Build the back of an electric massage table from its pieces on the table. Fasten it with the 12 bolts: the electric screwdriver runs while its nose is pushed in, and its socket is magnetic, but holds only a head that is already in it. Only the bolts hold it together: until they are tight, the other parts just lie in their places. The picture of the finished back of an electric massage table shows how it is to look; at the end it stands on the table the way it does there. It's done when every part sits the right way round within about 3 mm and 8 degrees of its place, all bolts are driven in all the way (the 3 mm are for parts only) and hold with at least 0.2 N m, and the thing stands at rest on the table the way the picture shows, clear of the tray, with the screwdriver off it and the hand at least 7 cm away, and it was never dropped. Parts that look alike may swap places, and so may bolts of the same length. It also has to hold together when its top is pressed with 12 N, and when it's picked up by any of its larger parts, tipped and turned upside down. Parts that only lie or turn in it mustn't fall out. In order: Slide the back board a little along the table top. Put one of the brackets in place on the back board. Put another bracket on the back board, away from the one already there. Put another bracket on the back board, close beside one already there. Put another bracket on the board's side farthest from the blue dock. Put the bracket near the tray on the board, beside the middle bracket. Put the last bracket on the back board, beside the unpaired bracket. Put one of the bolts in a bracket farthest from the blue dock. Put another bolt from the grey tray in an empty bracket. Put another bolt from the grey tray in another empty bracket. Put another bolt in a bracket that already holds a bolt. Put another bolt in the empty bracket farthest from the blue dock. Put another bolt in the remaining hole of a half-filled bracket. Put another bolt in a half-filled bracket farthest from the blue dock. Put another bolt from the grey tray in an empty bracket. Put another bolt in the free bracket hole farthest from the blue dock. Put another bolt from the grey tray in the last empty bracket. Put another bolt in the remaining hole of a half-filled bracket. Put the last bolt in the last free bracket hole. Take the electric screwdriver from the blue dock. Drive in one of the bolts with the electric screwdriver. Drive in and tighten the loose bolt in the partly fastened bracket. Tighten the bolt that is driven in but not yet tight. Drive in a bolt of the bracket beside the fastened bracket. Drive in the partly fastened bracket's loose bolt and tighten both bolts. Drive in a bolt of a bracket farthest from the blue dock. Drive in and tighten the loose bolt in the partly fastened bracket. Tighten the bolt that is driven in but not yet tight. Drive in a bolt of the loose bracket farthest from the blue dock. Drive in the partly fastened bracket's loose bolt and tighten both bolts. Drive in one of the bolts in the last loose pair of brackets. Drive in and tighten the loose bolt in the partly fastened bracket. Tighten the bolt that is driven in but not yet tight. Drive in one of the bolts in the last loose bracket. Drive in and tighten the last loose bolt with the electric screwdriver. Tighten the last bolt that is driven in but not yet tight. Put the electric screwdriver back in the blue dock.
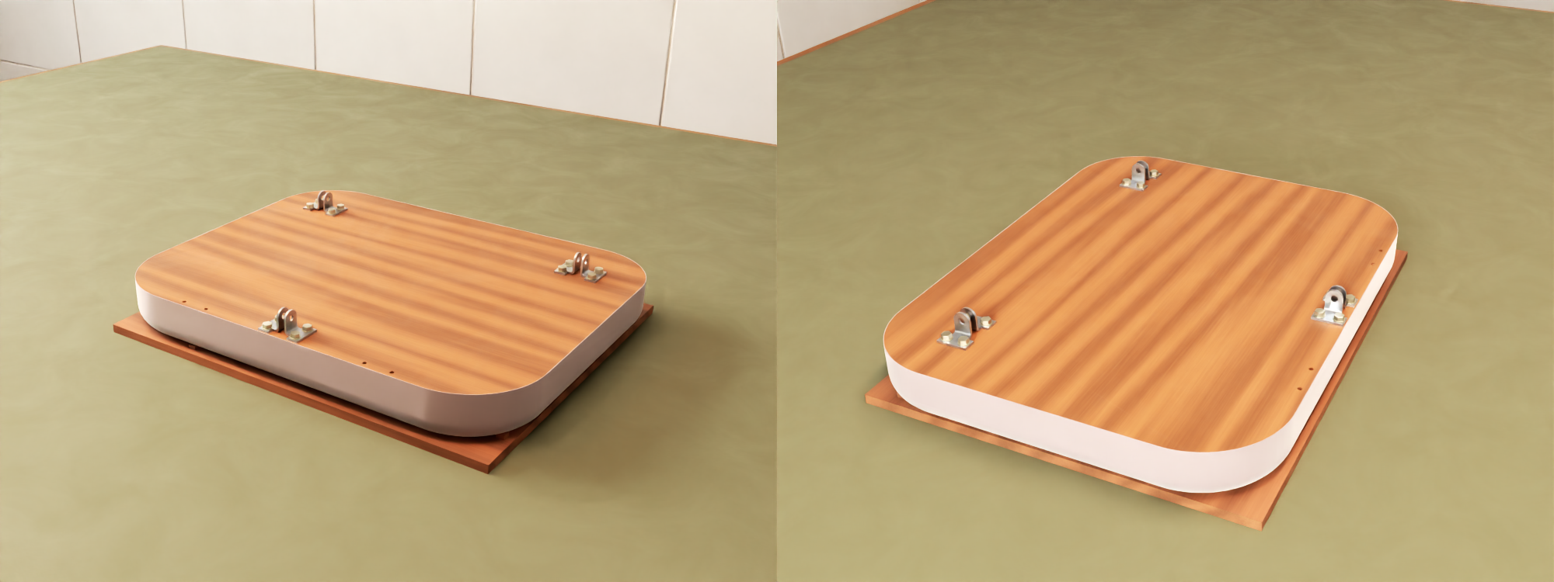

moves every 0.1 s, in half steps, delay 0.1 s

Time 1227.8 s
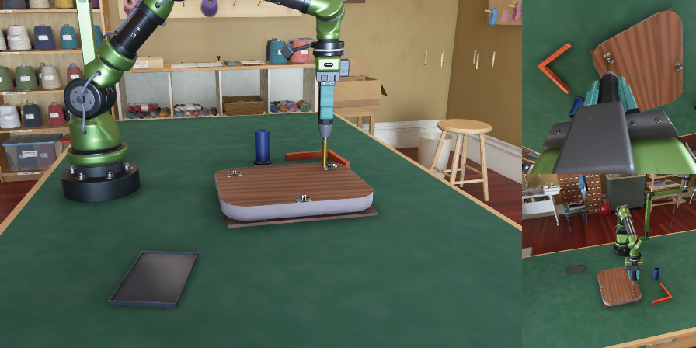C518 R536552514500600500491500400032e460481506

hold
hold
hold
hold
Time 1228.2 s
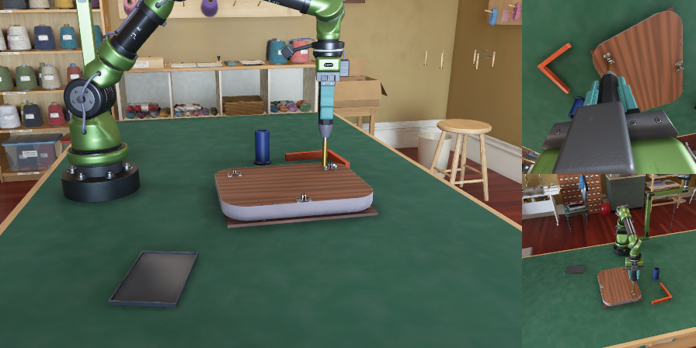C518 R536552514500600500491500400032e460481506

hold
R500502500
R500498500
R500496500
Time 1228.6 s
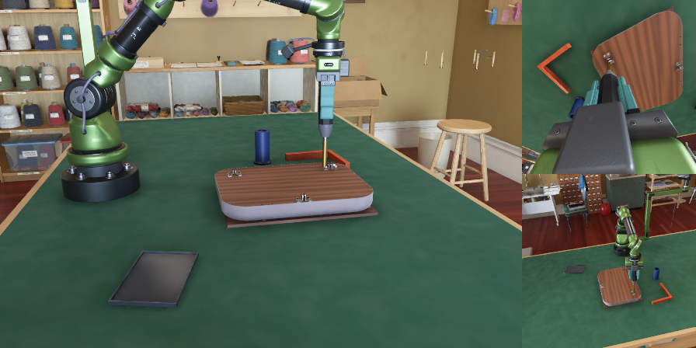C518 R536552514500600500491500400032e460481506

hold
hold
hold
hold
